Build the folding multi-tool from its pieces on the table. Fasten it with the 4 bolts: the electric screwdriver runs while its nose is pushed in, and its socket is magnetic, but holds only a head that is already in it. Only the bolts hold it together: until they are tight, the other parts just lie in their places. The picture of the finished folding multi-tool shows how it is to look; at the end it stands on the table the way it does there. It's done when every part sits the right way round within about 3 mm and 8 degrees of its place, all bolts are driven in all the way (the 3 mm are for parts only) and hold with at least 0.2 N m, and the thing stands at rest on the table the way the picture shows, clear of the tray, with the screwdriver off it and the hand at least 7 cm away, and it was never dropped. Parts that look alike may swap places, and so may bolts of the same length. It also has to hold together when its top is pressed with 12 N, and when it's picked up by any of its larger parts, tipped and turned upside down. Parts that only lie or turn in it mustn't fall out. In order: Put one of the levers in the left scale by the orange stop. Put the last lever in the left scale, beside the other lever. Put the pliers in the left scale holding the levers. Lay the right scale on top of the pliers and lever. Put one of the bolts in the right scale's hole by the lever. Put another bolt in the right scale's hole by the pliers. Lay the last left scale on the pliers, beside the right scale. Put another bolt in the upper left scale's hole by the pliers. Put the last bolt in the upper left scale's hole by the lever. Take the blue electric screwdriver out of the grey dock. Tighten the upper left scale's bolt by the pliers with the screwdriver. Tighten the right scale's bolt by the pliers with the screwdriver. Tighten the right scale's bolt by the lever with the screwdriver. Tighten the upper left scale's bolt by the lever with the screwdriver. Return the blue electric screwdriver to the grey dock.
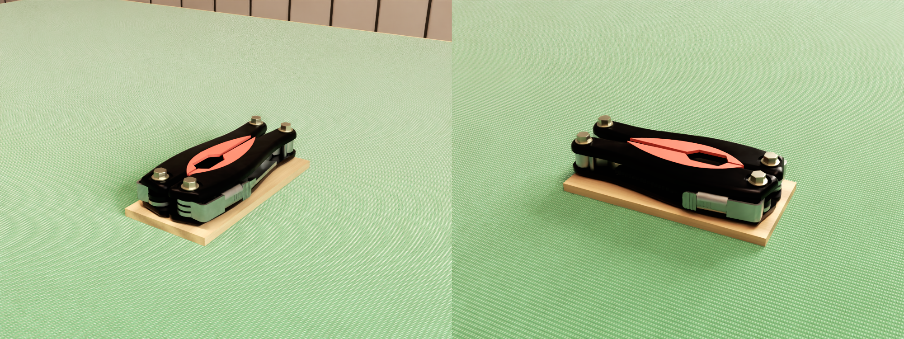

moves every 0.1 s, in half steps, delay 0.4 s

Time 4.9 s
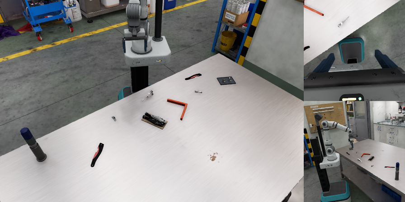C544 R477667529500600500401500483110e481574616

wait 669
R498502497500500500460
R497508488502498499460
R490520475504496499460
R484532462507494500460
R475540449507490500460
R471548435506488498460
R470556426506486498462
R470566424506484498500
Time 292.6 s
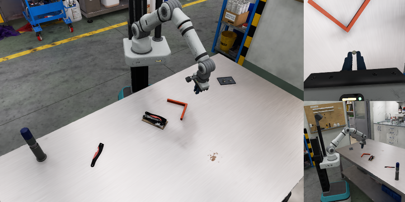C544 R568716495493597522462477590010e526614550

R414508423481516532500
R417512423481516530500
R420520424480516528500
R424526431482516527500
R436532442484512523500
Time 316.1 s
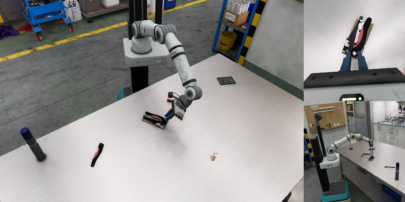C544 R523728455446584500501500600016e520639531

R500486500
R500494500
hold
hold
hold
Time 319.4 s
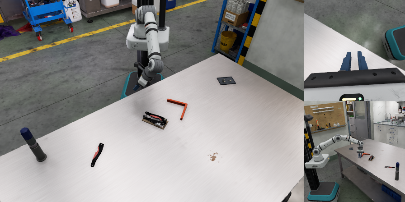C544 R479718506448584514527501596016e496633583

R584500521500486500500 B486504596
R572500521500490500500 B486505605
R563498522500492500500 B486507613
R556500525500492500500 B486509618
R543500524500492500500 B486510620
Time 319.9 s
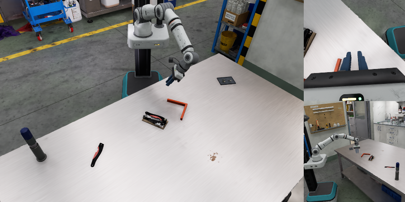C544 R532718520446584498497501600016e524634598

R529498521 B488513618
R512502504500500500500 B488516609
R492502491502504499500 B488516602
R476494482501506497500 B491520590
R469502461500510500500 B493522572
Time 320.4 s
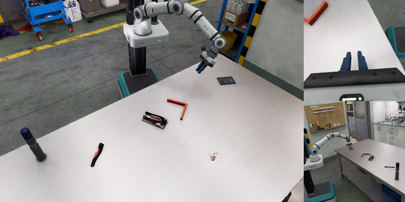C544 R580718552449584481466500594016e550635626

R452506443500512500500 B492521557
R439496435500514500500 B493523542
R440500429500516500500 B495525526
R444502434500516500500
R449498445500512500500
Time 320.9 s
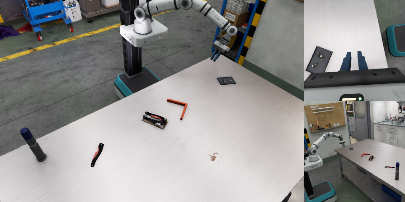C544 R613718587456584469444501583016e562636648

R458500456500510500500
R471500471500506500500
R483500482500504500500
hold
R498498497
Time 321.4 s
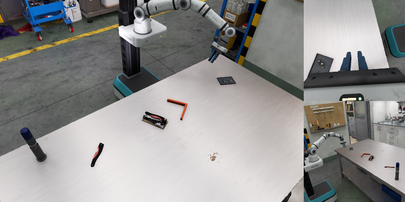C544 R606718582454584472448500585016e559636644

hold
hold
hold
B500500500
B503500502
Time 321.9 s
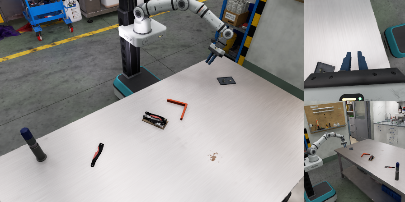C544 R602718578453584473451500587016e557635642

R506498508500498500500 B510500508
R517500515500496500500 B520500517
R527502525500494500500 B529501523
R527502530500494500500 B537501530
R526502531500494500500 B542502534
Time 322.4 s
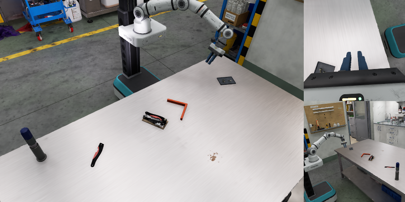C544 R602718578453584473451500587016e557635642

R523500528500494500500 B546503539
R520500525 B546504539
R509500513 B543505536
R499498503 B539506529
R493500486500504500500 B533508519
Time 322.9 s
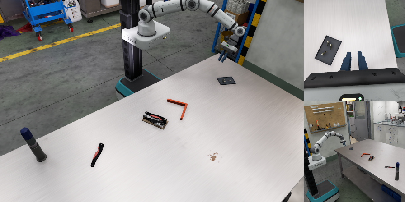C544 R630718586458584466438501578016e573635642

R484502470500506500500 B526509511
R481498465500508500500 B518510503
R479498461500508500500
R474498457500508500500 B507511485
R474498457500508500500 B514511479
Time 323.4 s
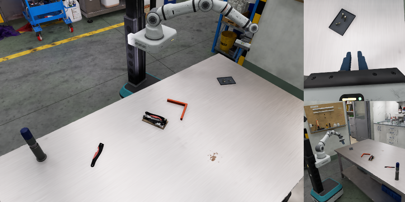C544 R658718594463584461428500570016e594636642

R478500460500508500500 B524510469
R475504452500510500500 B533509454
R461498439500512500500 B539507438
R451500427500514500500 B544505425
R447502429500512500500 B547503416
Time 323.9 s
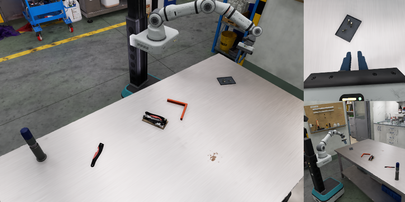C544 R657718582461584463432501573016e598636634

R454500442500510500500 B547500414
R466500465500506500500 B544498418
R488500489 B539496429
R513498515500494500500 B531494444
R537498537500488500500 B523491464
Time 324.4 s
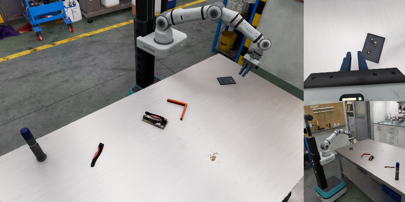C544 R651718539454584472449501586016e604636606

R557498553500484500500 B513489485
R571498563500482500500
R570496564500484500500
R549498547500488500500
R525500522
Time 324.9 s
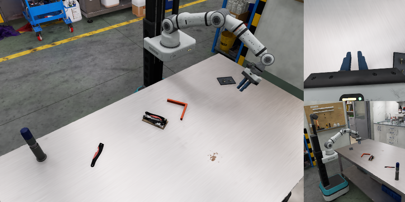C544 R639718507450584481464500593016e605635578

hold
hold
hold
R497500499
R496500498
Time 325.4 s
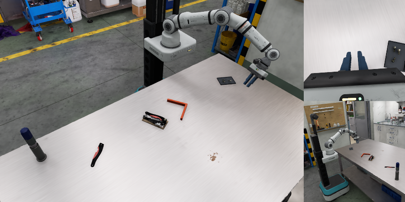C544 R653718518452584475454500589016e612634585

hold
R500500500 B500500500
hold
hold
hold
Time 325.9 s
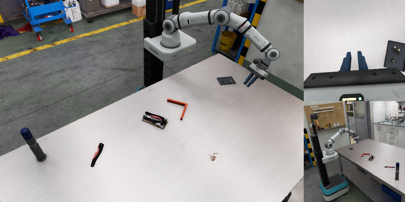C544 R653718518452584475454500589016e612634585

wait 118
R499498503503498501500
R499496506505494504500
R500496510511488505500
R502496513517480508500
R501496519524472510500
R500496522531466513500
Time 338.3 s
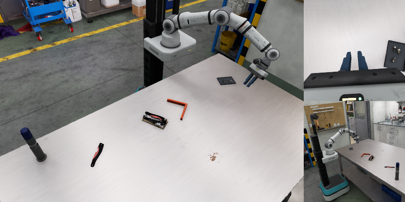C544 R653718518452584475454500589016e612635585

R500496524536462514500
R499496527538458513500
R499498527538458513500
R499496530539458512500
R499498527539460512500
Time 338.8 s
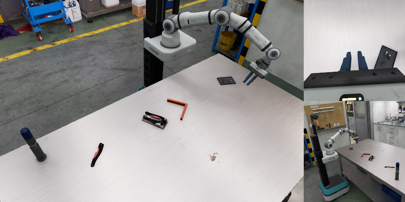C544 R653718522450584479440485579016e612635585

R499500527541458511500
R500502529543458510500
R499502527542460508500
R499502527542460508500
R498502526543460507500
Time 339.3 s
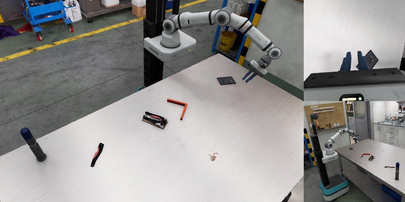C544 R653717529446583489421453539016e613636586

R500502524544460504500
R500504524544462504500
R500504524544462504500
R501504526544462501500
R498504526544462501500
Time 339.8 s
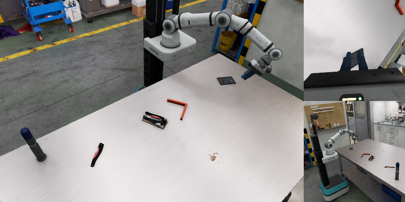C544 R653718536441581500419442490016e615639586

R497504528544462501500
R500506529546464500500
R501506526547464497500
R500508524545466496500
R500512524544466497500
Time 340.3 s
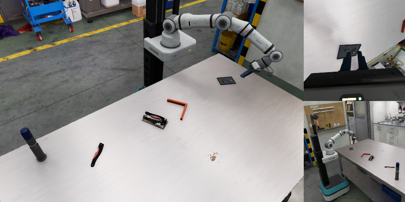C544 R653719542438578510432453443016e617643586

R498516523538472499500
R495522518531478499500
R493524512522484497500
R491524508513490498500
R492522506506496498500
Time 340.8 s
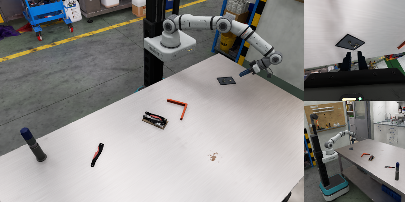C544 R653720548434573519452480414016e618648586

R495518503
R498510501
R500506500
hold
hold
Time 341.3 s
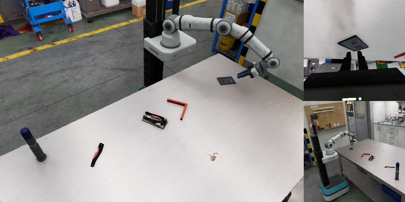C544 R652726552432569524467500406016e619651586

hold
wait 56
R494500502
R485500506
R472500512
R463502517
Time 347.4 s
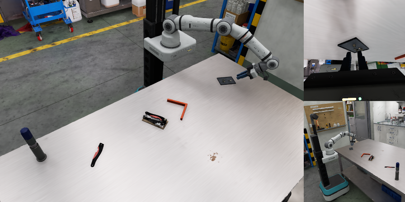C544 R651728552432570524467500406016e619652586

R462504516
R467508512
R478514507
R489520505
R497524502
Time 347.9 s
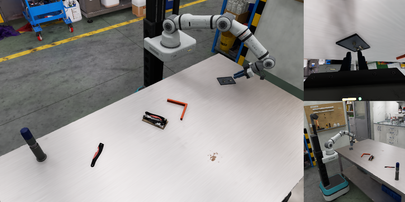C544 R647728554432570524467500406016e617645586

R498524501
R498524501
R498522501
R500518500
R502512499
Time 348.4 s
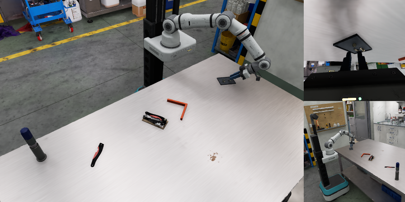C544 R642733556432570524467500406016e616642586

hold
R499502498
hold
hold
hold
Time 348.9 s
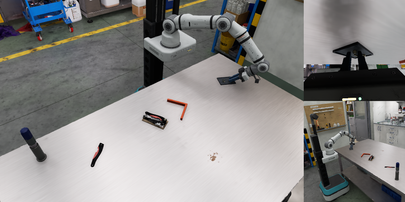C544 R642738556432570524467500406016e617645586

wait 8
R501500502500500500483
hold
hold
hold
hold
hold
hold
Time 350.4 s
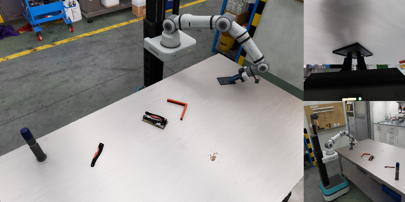C544 R642738556432570524467500406011e617646585

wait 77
R497494499
R497486499
R495476496502502499500
R491468494503502498500
R480460485507504496500
R465456477510506491500
R449460467514510485500
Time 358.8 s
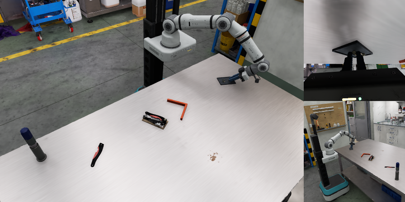C544 R641736556432570524467500406010e617644585

R434464460517514482500
R424470455517516479500
R418474454516518474500
R413480453514518471500
R409484451511520471500
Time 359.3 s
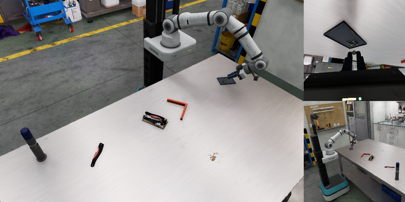C544 R633727550440572533462511408010e610635582

R409484451507520471500
R410482452504520471500
R411484451501520470500
R411488451499520469500
R412494448494520470500
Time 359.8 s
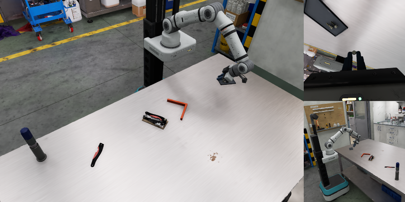C544 R612722538464578551453532418010e590623571

R410494450493520471500
R410492450490518471500
R412492448487518473500
R412492448483518475500
R409492448482518476500
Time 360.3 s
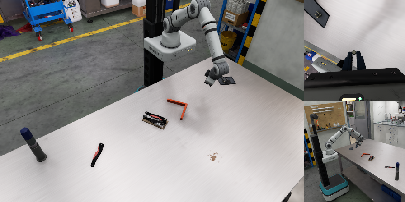C544 R590719526495584554449545426010e568615565

R405494446480518477500
R404496444478518479500
R405496446475516481500
R406494450472516483500
R406496450471514486500
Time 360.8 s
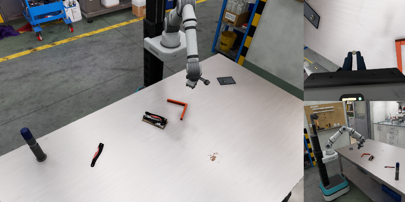C544 R567717512523588542449548428010e548611563

R405500446471514489500
R403506442470512491500
R401506443469512494500
R400504442471510496500
R402504441469510497500
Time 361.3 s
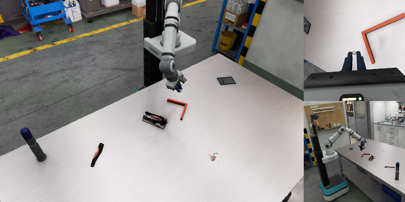C544 R546716500540589520446541426010e530609564

R404508444468510500500
R408510446468510502500
R413516446472508505500
R419524448475506505500
R430530458477506506500
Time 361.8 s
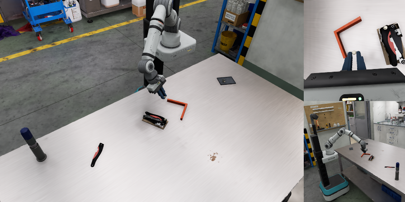C544 R519717484547588490441523423010e515613563

R445532469482506505500
R465534480489504505500
R479532490
R491524497
R497516502
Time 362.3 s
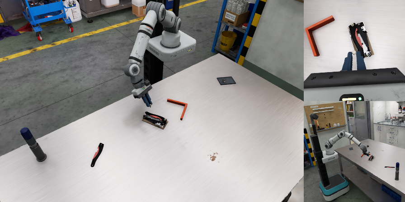C544 R500722472543585470436505423010e505621562

hold
hold
hold
hold
hold
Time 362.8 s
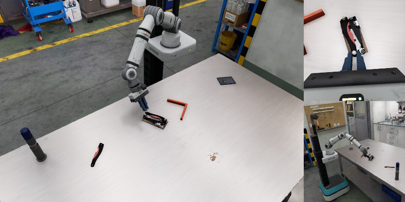C544 R495729470541584465435500424010e502626560

hold
hold
hold
hold
hold
hold
hold
hold
hold
hold
hold
hold
hold
hold
hold
hold
R500500500
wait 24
R500502500502500496500
R500504500506500494500
R498506501507500493500
R498506501508500494500
R498506501
R499506498
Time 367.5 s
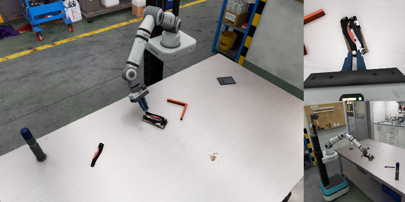C544 R495729470542584466435502424010e502626560

R500504500
R500504500
R500504500
R500504500
R500504500
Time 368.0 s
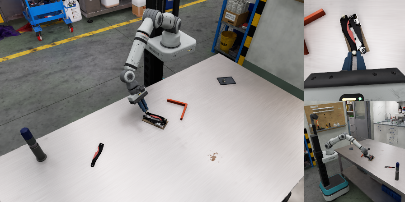C544 R495731470545584469435507424010e500630558

hold
hold
hold
hold
hold
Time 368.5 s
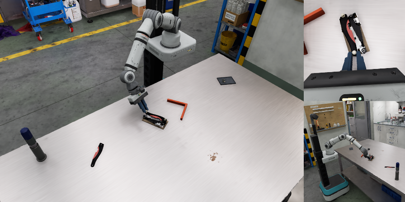C544 R495732470545584469435507424010e500630558

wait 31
R500500500499500498515
R500500500499500498506
hold
hold
hold
hold
hold
hold
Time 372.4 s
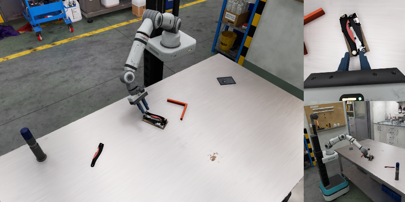C544 R495732470545584469435507424025e500630558

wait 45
R500494500
R500486500
R499474506
R499464513
R503456529
R509454549500498500500
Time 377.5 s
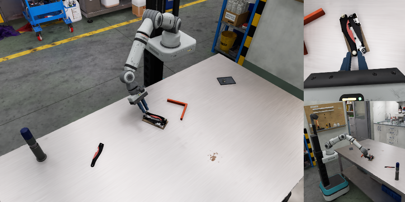C544 R495731470545584469435507424016e500630558

R516460574499498498500
R519470593
R523486605
R524496607
R527506607
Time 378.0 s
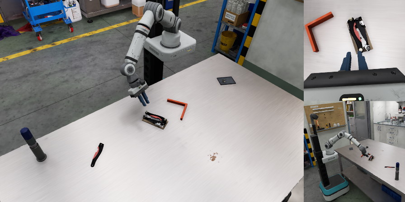C544 R496722477545583469436507424016e501621563

R526510606
R522514594501500502500
R517516578504500502500
R509514557
R507510539
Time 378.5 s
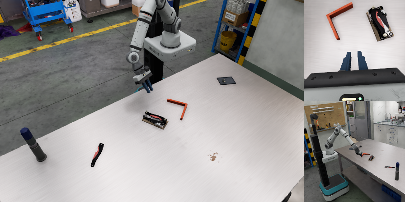C544 R501720500546583468436507424016e504604576

R503506519
hold
hold
hold
hold
